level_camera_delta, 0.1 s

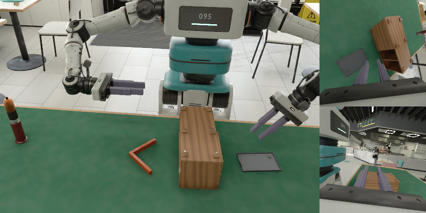R -62 546 900, 100 0 -10, -10 0 -100, 34. L 368 675 808, -58 82 3, -78 -56 27, 30. Base. Camera 813, 1 57 82, 100 -1 0

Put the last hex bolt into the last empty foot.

R500500500500500500500 L524517500511474479500 B500500500
